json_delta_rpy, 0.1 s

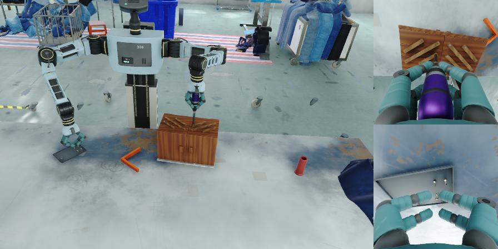R 488 -288 787, 20 16 -97, -63 78 0, 10, tips 19 -13 109, 19 13 109, -19 13 109, -19 -13 109. L 485 352 1086, -1 0 -100, 0 -100 0, 9, tips 18 12 129, 19 -12 130, -19 -6 129, -19 6 130. Base. Camera 1777 289 1832, -83 2 -56, -1 100 5

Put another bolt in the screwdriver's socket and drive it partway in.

{"left": {"position": {"x": 0.6, "y": 0.0, "z": -0.1}, "grip": 0.00}}
